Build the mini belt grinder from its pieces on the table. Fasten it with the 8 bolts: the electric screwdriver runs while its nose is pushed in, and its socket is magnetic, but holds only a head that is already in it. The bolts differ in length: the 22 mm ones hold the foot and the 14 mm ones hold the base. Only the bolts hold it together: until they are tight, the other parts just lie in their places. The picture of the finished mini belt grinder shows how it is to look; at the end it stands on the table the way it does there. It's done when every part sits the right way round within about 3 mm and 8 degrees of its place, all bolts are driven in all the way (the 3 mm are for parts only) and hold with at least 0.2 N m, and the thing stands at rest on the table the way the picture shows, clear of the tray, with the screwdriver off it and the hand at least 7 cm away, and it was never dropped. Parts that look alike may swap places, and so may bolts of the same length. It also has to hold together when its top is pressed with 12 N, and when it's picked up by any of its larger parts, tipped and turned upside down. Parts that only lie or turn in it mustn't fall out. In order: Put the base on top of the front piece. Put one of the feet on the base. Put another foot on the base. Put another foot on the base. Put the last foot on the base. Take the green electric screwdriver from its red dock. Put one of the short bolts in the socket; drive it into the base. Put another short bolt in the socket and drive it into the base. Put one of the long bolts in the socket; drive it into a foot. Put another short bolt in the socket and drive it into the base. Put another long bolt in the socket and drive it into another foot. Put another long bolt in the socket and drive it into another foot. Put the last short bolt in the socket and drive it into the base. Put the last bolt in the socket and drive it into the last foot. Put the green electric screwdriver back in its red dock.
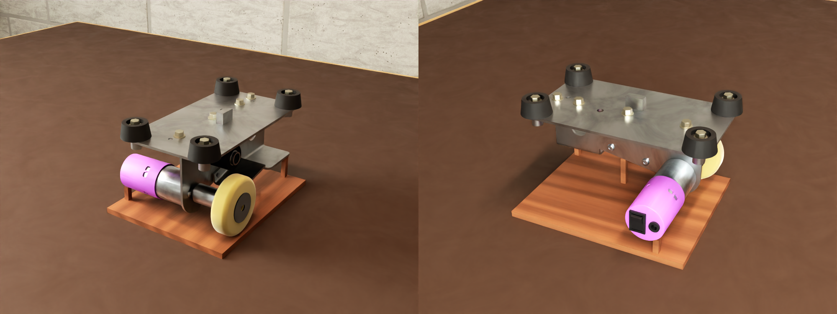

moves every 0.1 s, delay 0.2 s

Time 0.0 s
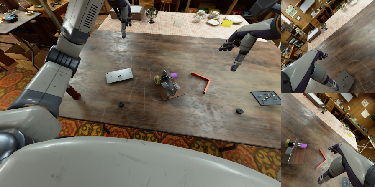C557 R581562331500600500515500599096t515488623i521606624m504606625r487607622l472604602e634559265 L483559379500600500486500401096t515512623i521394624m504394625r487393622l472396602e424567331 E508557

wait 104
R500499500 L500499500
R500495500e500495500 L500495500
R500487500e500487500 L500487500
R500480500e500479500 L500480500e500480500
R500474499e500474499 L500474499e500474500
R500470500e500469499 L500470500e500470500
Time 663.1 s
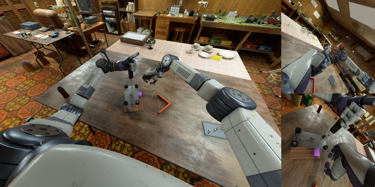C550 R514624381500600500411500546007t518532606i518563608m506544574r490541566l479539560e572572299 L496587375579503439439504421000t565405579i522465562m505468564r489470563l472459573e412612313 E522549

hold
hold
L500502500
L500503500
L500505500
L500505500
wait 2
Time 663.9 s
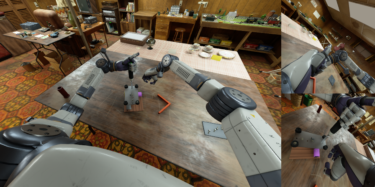C550 R514624381500600500411500546007t518532606i518563608m506544574r490541566l479539560e572572299 L496587375579504439439504421000t565405579i522465562m505468564r489470563l472459573e412612313 E522549

hold
hold
L500504501e524518495
L500505501
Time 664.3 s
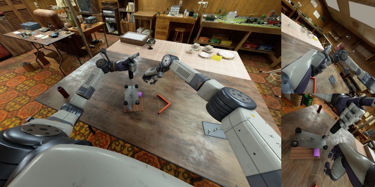C550 R514624381500600500411500546007t518532606i518563608m506544574r490541566l479539560e572572299 L496587375579505439439504421000t565405579i522465562m505468564r489470563l472459573e412612313 E522549

hold
hold
hold
L499505501
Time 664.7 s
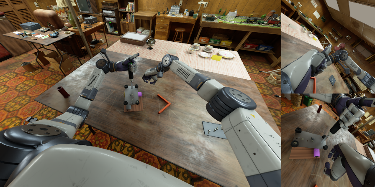C550 R514624381500600500411500546007t518532606i518563608m506544574r490541566l479539560e572572299 L496588375580505440439504421000t565405579i522465562m505468564r489470563l472459573e418616312 E522549

L500505501
hold
hold
hold
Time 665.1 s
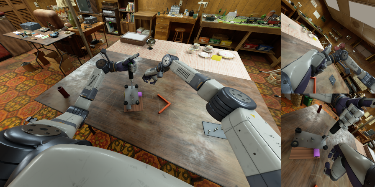C550 R514624381500600500411500546007t518532606i518563608m506544574r490541566l479539560e572572299 L496588375579505439439504421000t565405579i522465562m505468564r489470563l472459573e418616312 E522549

L500505501
hold
hold
hold
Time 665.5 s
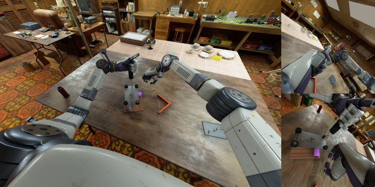C550 R514624381500600500411500546007t518532606i518563608m506544574r490541566l479539560e572572299 L496588375579505440439504421000t565405579i522465562m505468564r489470563l472459573e418616312 E522549

L500505501
hold
hold
hold
